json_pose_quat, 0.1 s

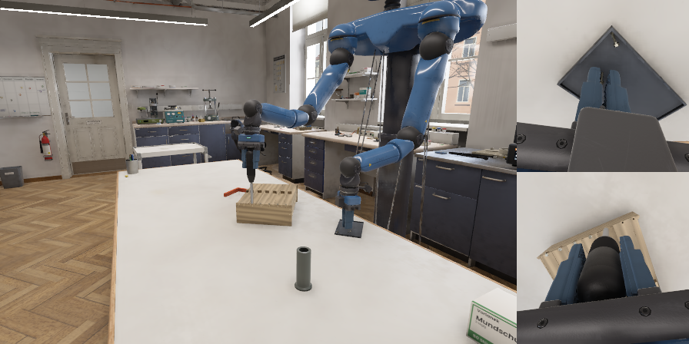R 689 -199 251, 16 9 -98, 43 -90 -1, 36. L 480 119 36, 0 0 -100, -49 -87 0, 8. Base. Camera 1428 722 501, -63 -74 -23, -76 65 -2
{"right": {"position": [0.689, -0.199, 0.251], "rotation": [0.024, -0.971, -0.219, -0.090], "gripper": 0.036}, "left": {"position": [0.480, 0.119, 0.036], "rotation": [0.000, 0.967, -0.254, -0.001], "gripper": 0.008}, "base": [0.000, 0.000, 0.000]}

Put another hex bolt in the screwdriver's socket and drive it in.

{"right": {"position": [0.688, -0.199, 0.241], "rotation": [0.027, -0.971, -0.219, -0.088], "gripper": 0.028}, "left": {"position": [0.481, 0.119, 0.035], "rotation": [0.000, 0.967, -0.254, -0.002], "gripper": 0.009}}
